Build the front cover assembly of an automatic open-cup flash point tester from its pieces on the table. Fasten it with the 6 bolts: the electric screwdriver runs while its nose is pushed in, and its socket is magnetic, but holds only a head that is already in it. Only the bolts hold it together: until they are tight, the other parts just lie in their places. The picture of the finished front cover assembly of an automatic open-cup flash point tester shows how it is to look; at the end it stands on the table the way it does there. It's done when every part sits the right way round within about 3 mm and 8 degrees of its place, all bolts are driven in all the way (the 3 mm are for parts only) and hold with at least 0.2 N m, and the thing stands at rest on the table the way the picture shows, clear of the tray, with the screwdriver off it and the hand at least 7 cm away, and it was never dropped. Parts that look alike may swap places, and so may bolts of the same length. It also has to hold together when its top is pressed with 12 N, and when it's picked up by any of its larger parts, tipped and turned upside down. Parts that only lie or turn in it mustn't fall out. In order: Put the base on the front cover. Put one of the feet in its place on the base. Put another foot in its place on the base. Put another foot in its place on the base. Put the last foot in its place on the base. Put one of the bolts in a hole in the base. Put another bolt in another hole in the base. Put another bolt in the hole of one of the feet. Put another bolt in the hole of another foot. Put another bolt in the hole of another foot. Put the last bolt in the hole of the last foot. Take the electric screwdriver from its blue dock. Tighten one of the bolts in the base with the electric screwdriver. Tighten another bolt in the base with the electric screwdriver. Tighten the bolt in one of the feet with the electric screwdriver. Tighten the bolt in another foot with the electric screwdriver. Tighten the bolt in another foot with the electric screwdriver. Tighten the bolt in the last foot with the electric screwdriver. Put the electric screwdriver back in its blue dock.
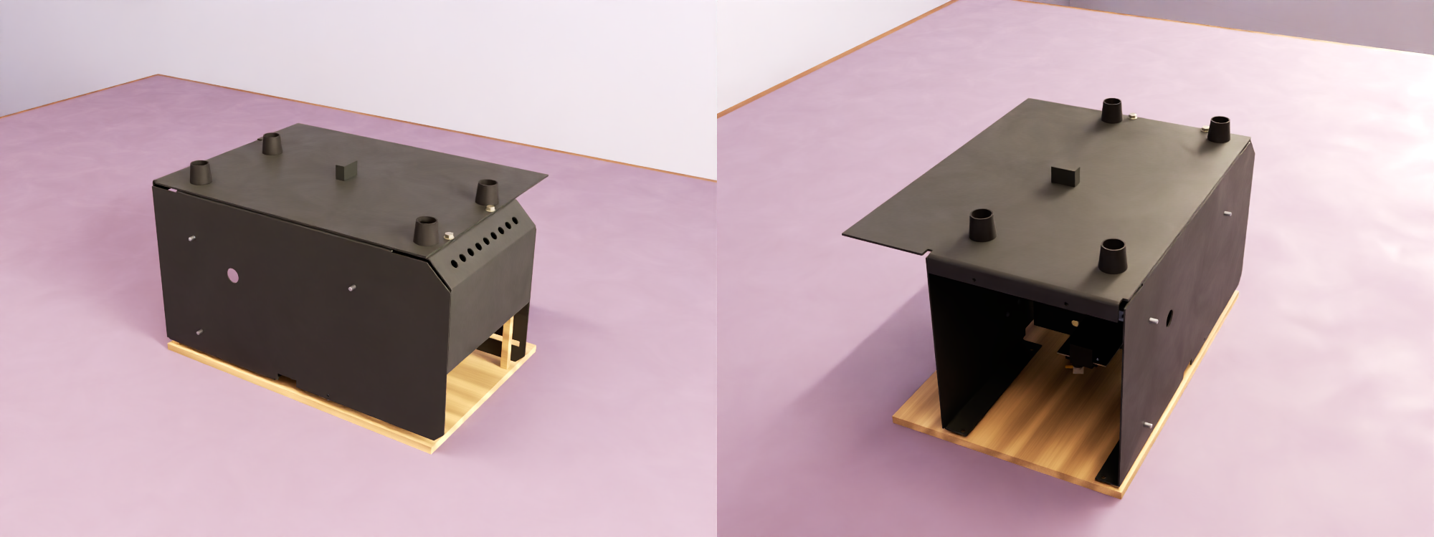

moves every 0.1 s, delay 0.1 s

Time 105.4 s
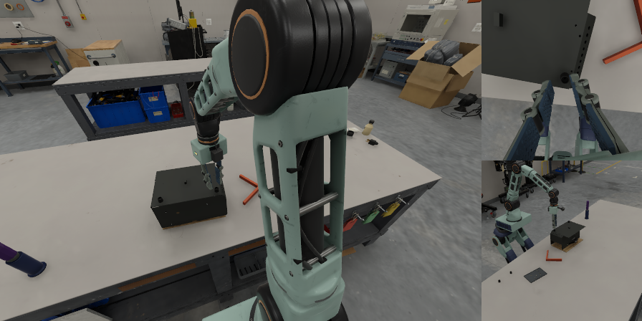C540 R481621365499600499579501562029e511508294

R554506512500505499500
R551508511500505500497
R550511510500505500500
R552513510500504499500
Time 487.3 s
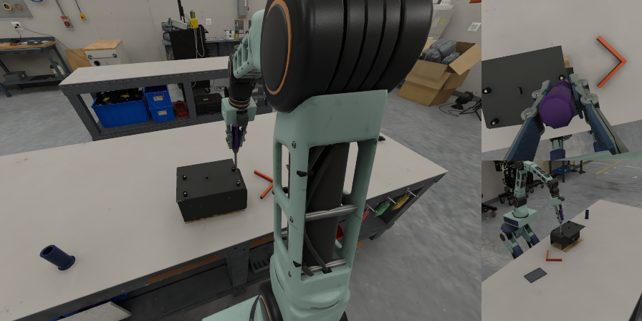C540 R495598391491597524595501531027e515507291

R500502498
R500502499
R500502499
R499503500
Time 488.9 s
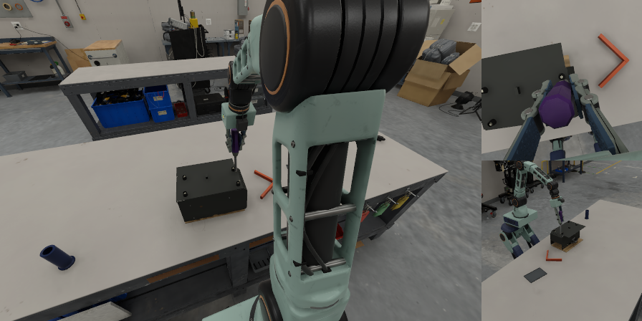C540 R495602391491597524595501531027e515507291

hold
hold
R500499499
R500497498
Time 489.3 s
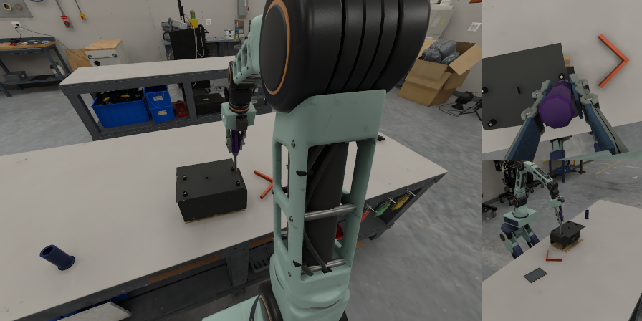C540 R495602390491597524595501531027e515507291

R500496498
hold
R500500500
R500502499
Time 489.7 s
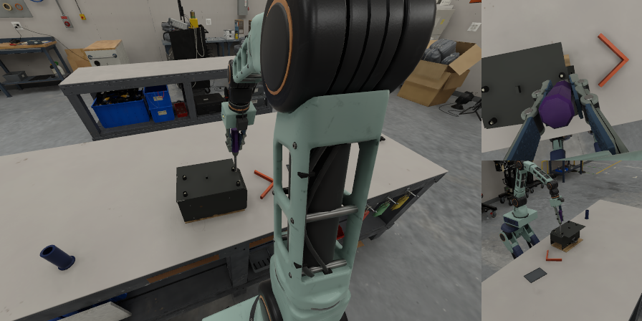C540 R495601390491597524595501531027e515507291

R500502499
R501502500
R500499500
hold
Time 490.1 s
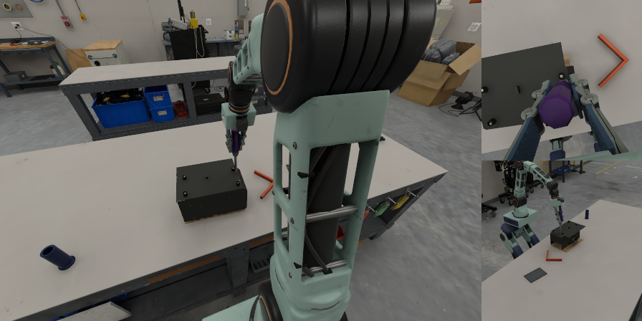C540 R495601390491596525595501531027e515507291

hold
hold
hold
hold
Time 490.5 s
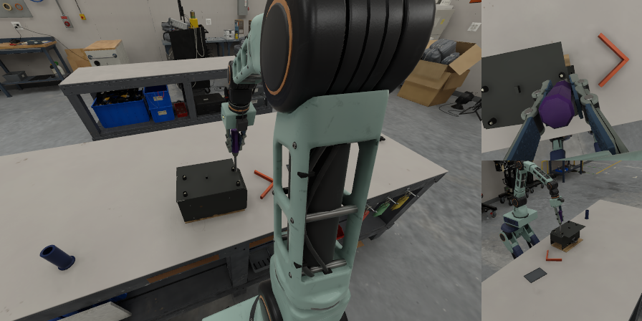C540 R495601390491597524595501531027e515507291

hold
hold
hold
R500499501
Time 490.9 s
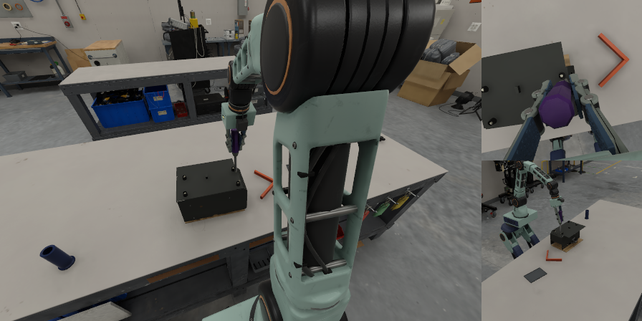C540 R495601390491597524595501531027e515507291

hold
R500500501
R500501500
R500502500
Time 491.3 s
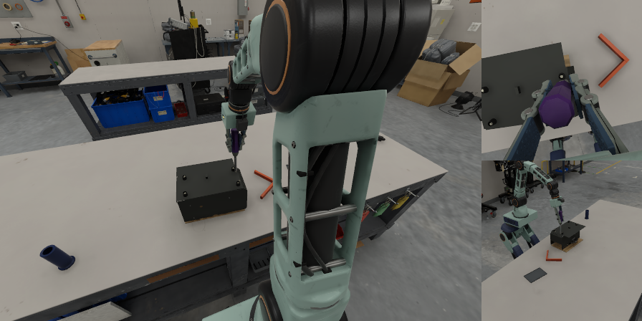C540 R495601390491597524595501531027e515507291

R499502500
R500499500
hold
hold
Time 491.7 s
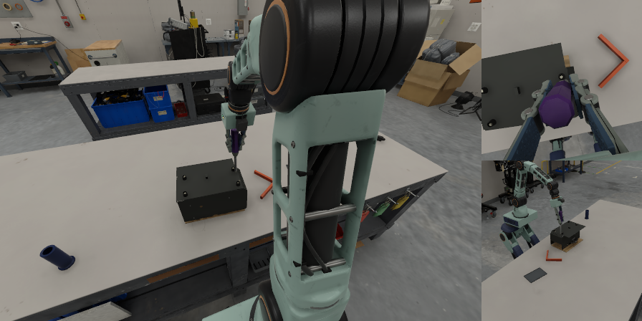C540 R495602391491597524595501531027e515507291

hold
hold
hold
hold
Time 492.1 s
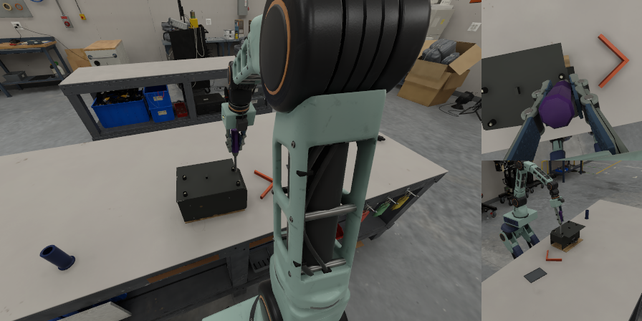C540 R495602391491597524595501531027e515507291

hold
hold
R500500499
hold
R501500500
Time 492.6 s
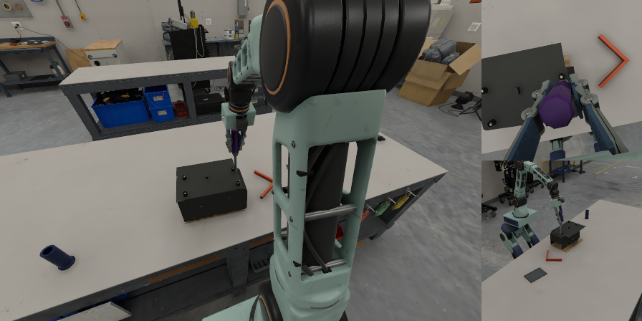C540 R495602391491597524595501531027e515507291

R502500500
R503500500
R503500499
hold
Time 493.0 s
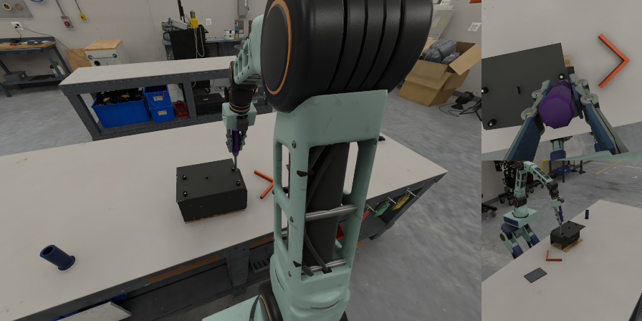C540 R495602391490596524595502531027e516507291

hold
hold
hold
hold
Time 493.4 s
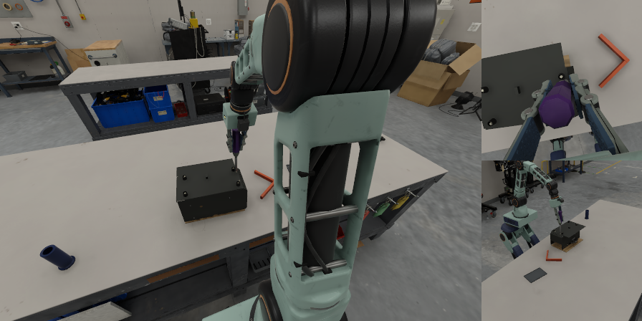C540 R495601390490596524595502531027e516507291

hold
R501501500
R501502500
R501504500
hold
R501504500
hold
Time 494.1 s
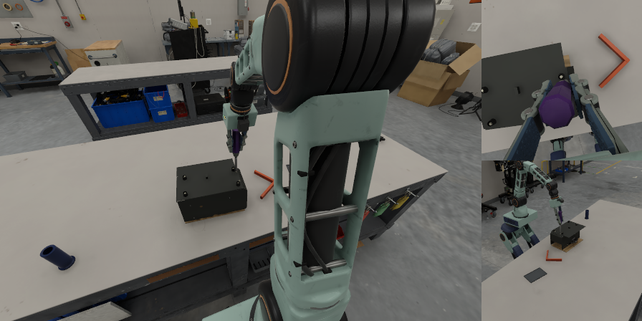C540 R495602391490596525595502531027e516507291

R501505500
hold
hold
R501504500
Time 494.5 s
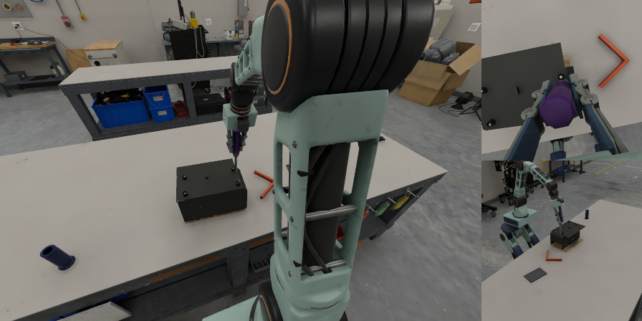C540 R495602391490596525595502531027e516507291

R501505500
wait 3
R501505500
hold
hold
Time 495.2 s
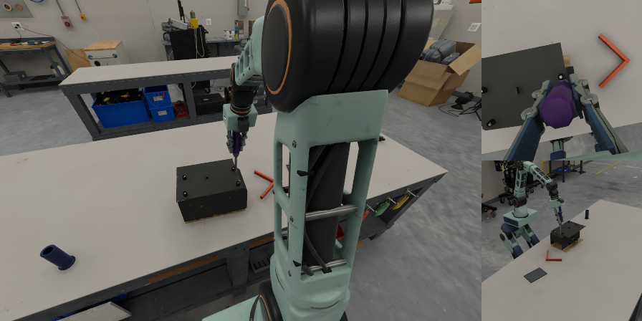C540 R495602391490596525595502531027e516507292

hold
R501505500
hold
hold
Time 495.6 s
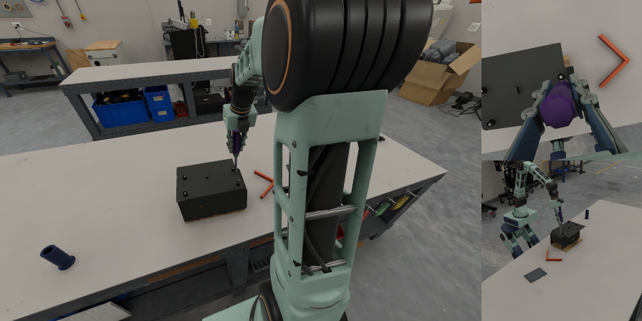C540 R495602391490596525595502531027e516507292

hold
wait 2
R501506500
hold
R501505500
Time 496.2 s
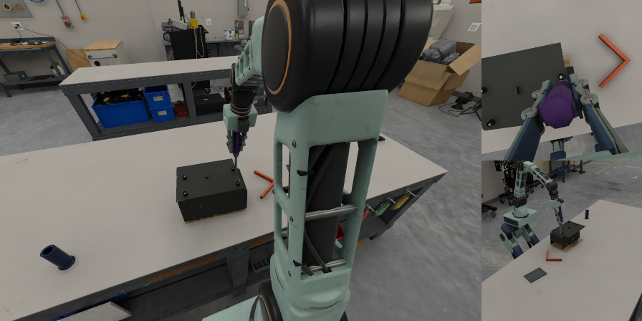C540 R495603391490596525595502531027e516507292

hold
hold
hold
hold
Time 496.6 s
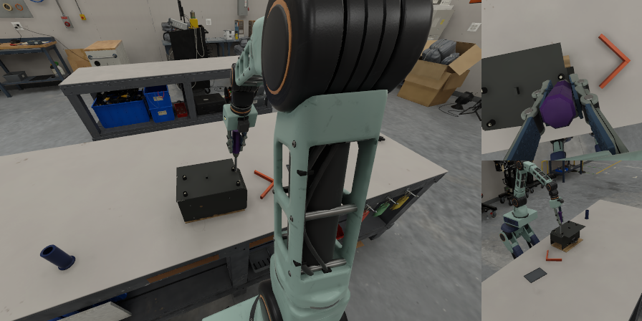C540 R495603391489596525595502531027e516507292

hold
hold
hold
hold
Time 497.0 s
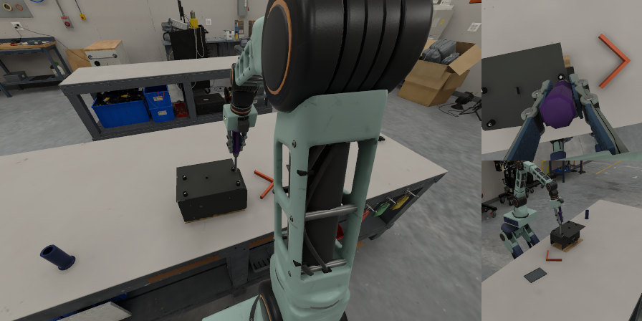C540 R495603391489596525595502531027e516507292

hold
hold
hold
R501506499
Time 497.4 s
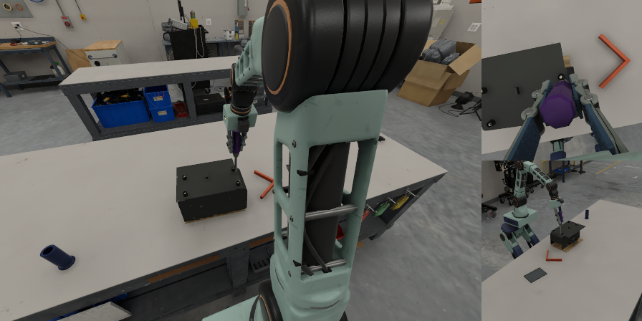C540 R495603391489596525595502531027e516507292

hold
R501505499
R501505500
hold
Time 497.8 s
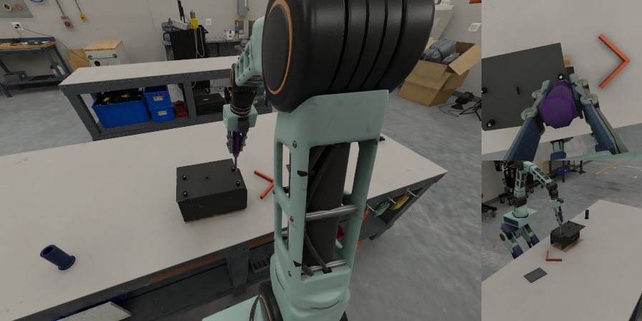C540 R495603391490596525595502531027e516507292

hold
hold
hold
hold
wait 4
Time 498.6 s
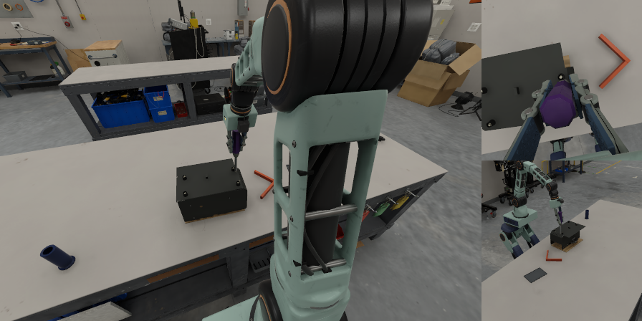C540 R495603391490596525595502531027e516507292

R501503500
R501501500
R502500500
R502499500
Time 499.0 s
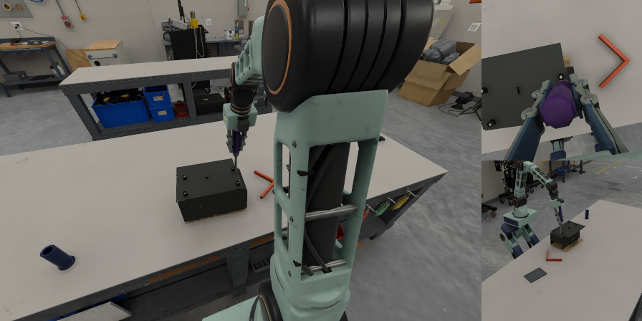C540 R496602391490596525595502531027e516507291

R502498500
R501498500
hold
hold
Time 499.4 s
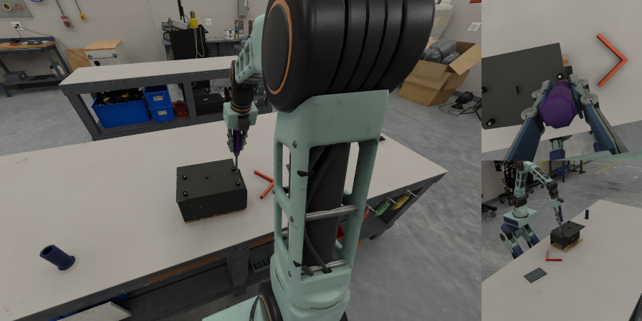C540 R496601390491597524595501531027e515507291

hold
hold
hold
hold
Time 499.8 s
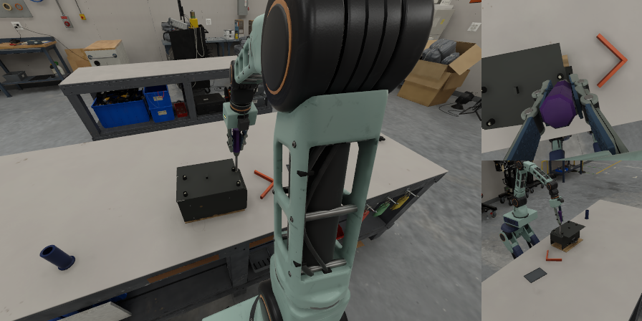C540 R496601391491597524595501531027e515507291

R499498499
R499499499
hold
R500501499
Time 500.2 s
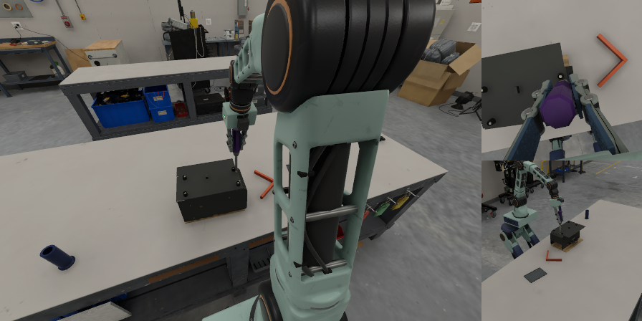C540 R496601390491597524595501531027e515507291

R500501499
R500499500
R500499500
hold
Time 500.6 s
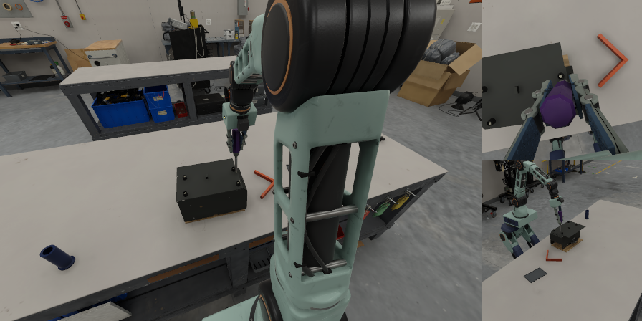C540 R496601390491597524595501531027e515507291

hold
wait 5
R500501500
R500504500
R500506499
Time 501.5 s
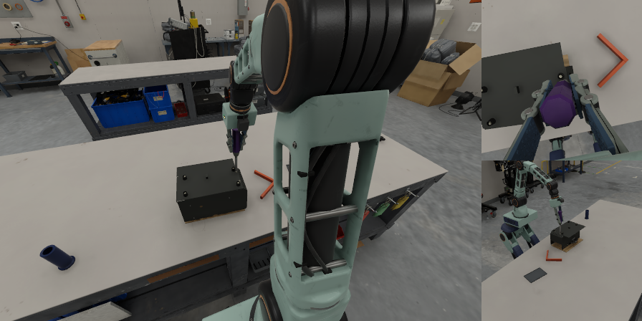C540 R495602390491597524595501531027e515507291

R500506499
hold
R500505500
hold
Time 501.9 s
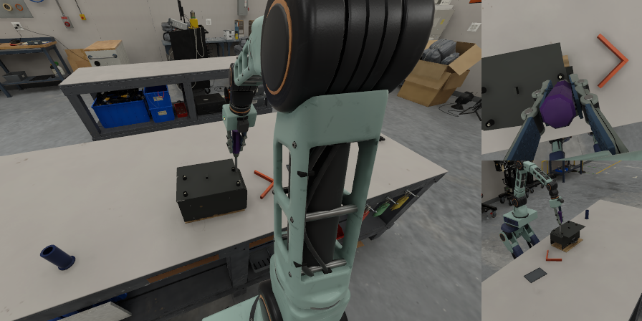C540 R496602390491596525595501531027e515507291

hold
hold
R499505500
hold
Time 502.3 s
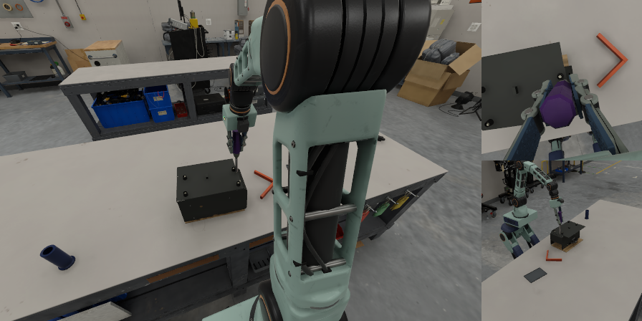C540 R496603390491597524595501531027e515507292

hold
hold
R499505500
hold
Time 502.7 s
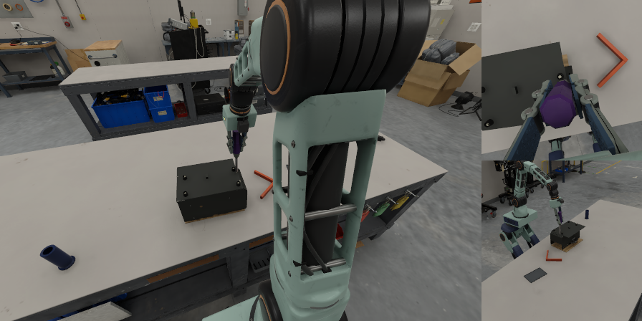C540 R496603390491597524595501531027e515507292

hold
R499505500
hold
hold
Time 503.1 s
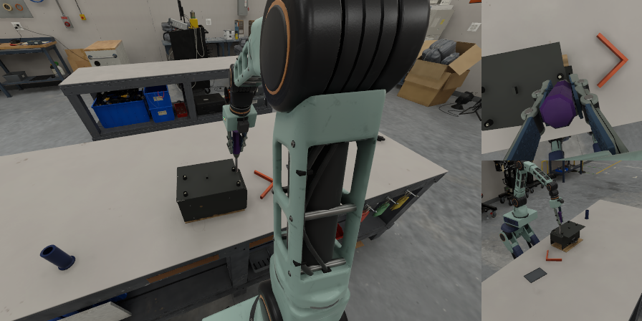C540 R496603390491597524595501531027e515507292

R499505500
hold
hold
R499505500
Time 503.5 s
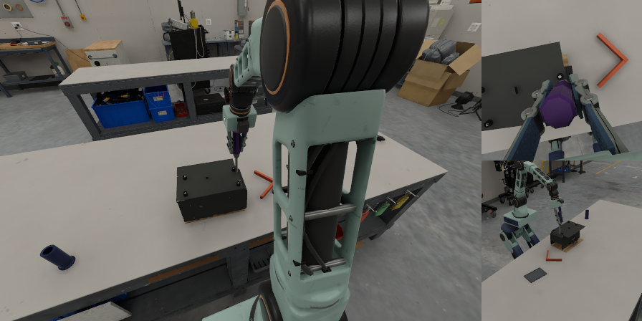C540 R496603390491597524595501531027e515507292

hold
R499505500
hold
R499505500
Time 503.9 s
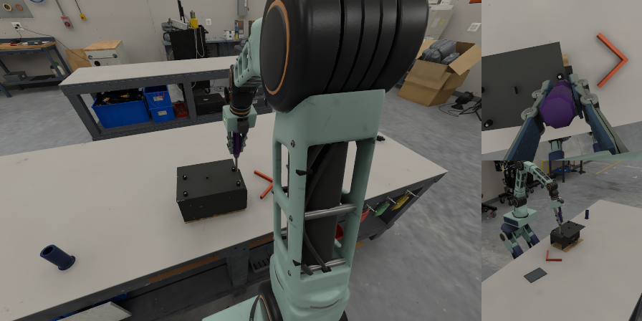C540 R496603390491597524595501531027e515507292

hold
R499505500
hold
R499505500
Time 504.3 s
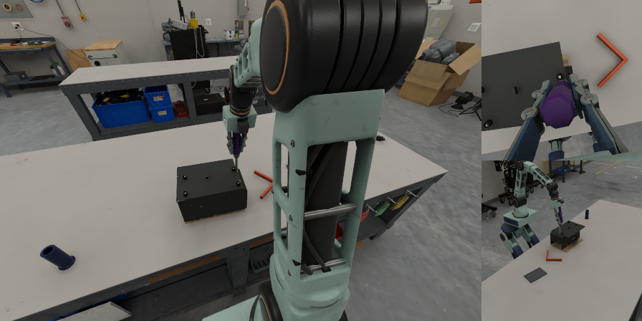C540 R496604390491597524595501531027e515507292

hold
R499505500
hold
hold
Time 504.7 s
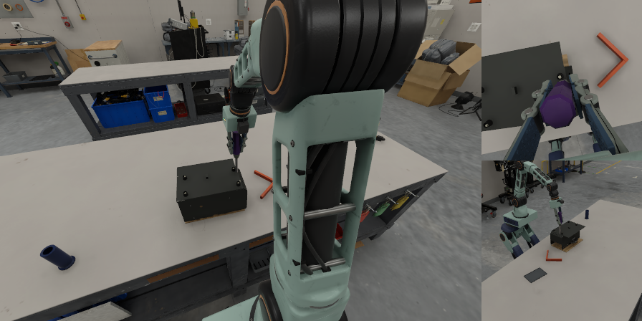C540 R496604390491597524595501531027e515507292

R499505500
hold
hold
R499505500
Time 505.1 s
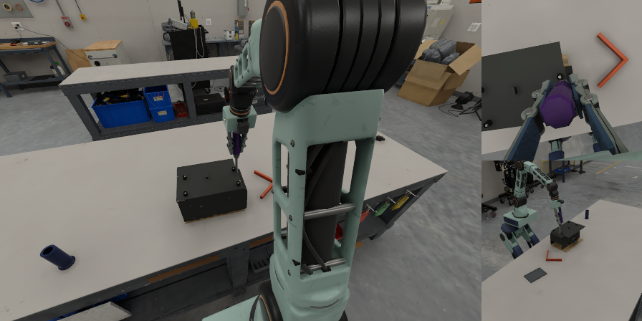C540 R496604391491597524595501531027e515507292

hold
R499505500
hold
hold
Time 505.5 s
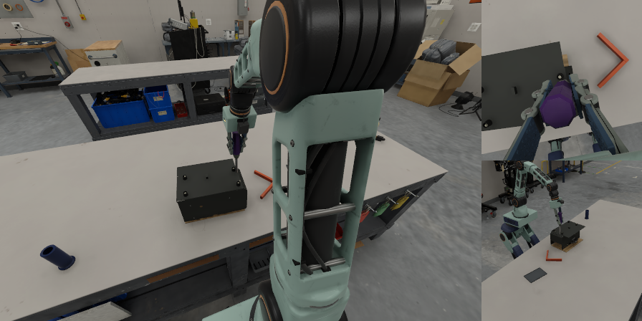C540 R496604391491597524595501531027e515507292

hold
hold
hold
hold
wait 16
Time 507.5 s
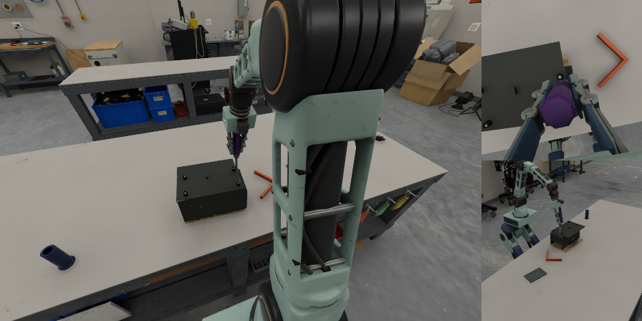C540 R496604391491597524595501531027e515507292

hold
hold
hold
hold
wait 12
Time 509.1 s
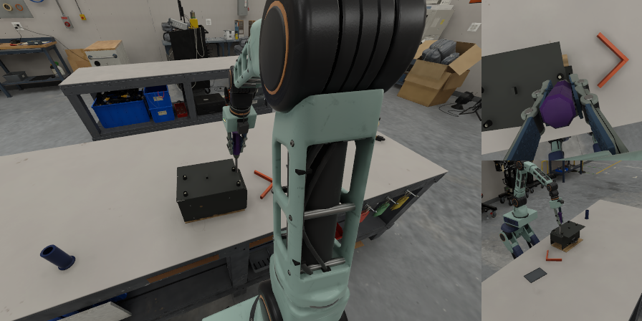C540 R496604391491597524595501531027e515507292

hold
hold
hold
R499501499
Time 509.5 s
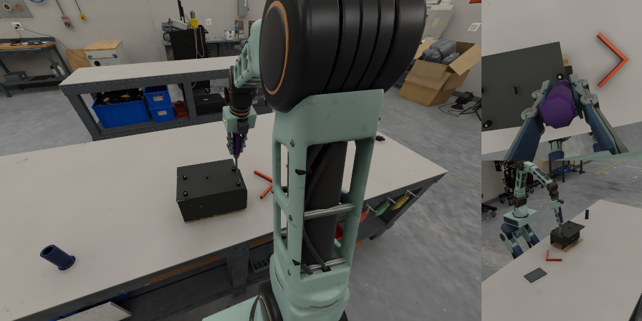C540 R496604391491597524595501531027e515507292

R499496499
R499489499
R499482500
R500476497
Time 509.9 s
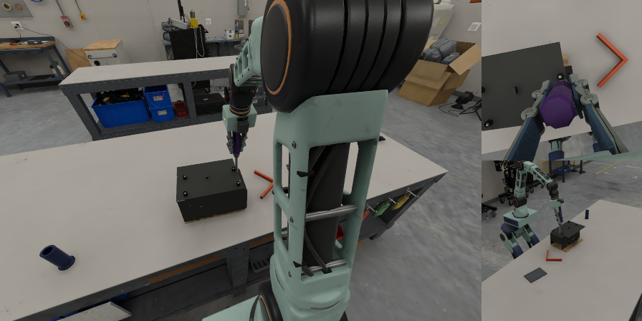C540 R495601390491597524595501531027e516506290

R502478494
R504484484
R507492473
R507501471
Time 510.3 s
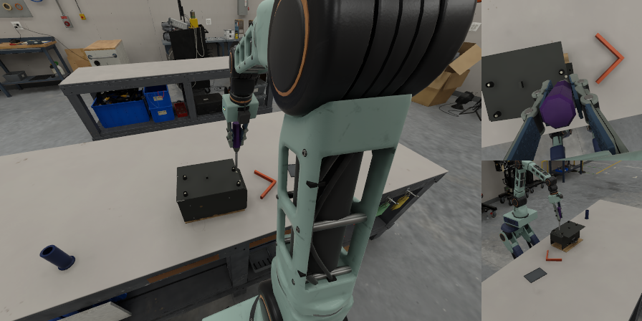C540 R497593385491597524595501531027e518504282

R506507476
R503510487
R501510495
R500507499
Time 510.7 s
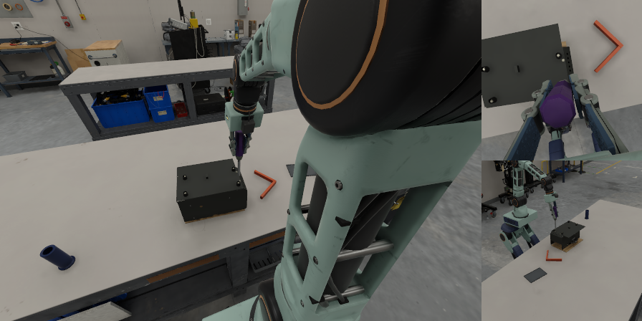C540 R499596377491596525595501531027e519504277

hold
hold
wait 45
R501500499
R502502498
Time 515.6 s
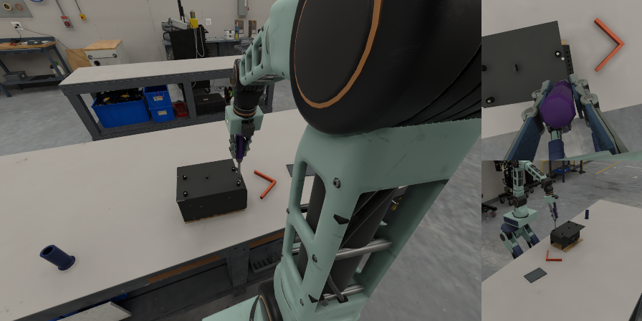C540 R499598377491597524595501531027e519504277

R502503497
R501503497
R501502498
R501502499
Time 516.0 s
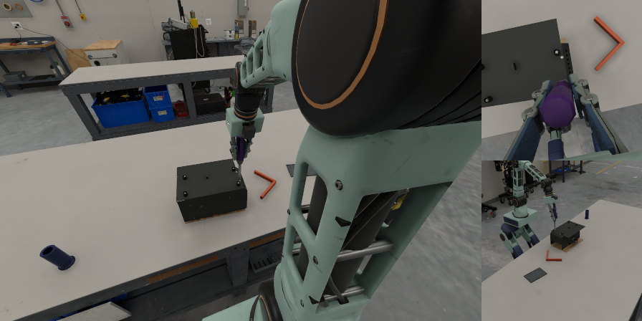C540 R499599376491597524595501531027e519503277

R500502500
R499502500
R499502500
R500502500
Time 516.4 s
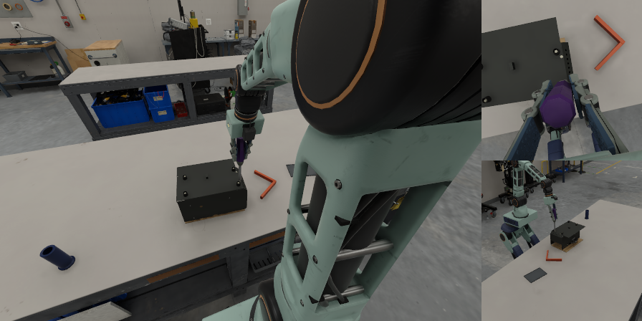C540 R499600375491597524595501531027e519504277

R500502500
R500502500
R500502500
R500499500
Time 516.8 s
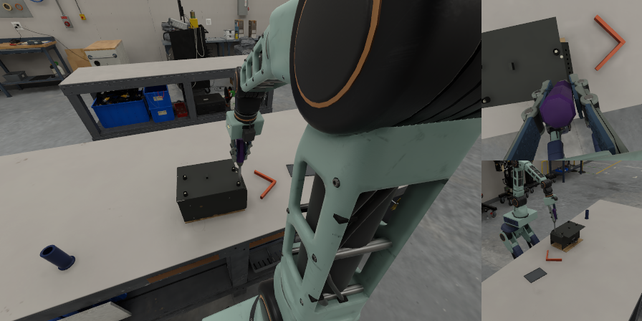C540 R499601376491597524595501531027e519504277

hold
hold
hold
hold
